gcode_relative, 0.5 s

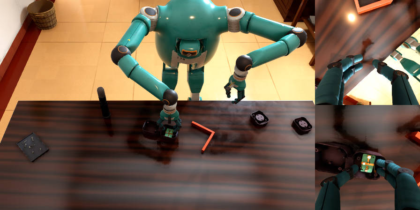R 556 -121 813, 1 3 -100, 3 100 3, 42, tips 0 -30 146, 12 28 147, -12 29 147. L 433 201 912, 0 0 -100, -78 -63 0, 22, tips 0 20 146, 12 -19 147, -12 -19 147. Base. Camera 1326 -189 1935, -64 1 -77, 0 100 1

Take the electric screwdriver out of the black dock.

T1 G91 G1 X-1.0 Y0.1 Z30.0 A0.0 B0.0 C0.0 S42.2
T2 G91 G1 X0.0 Y0.0 Z0.0 A0.0 B0.0 C0.0 S21.3
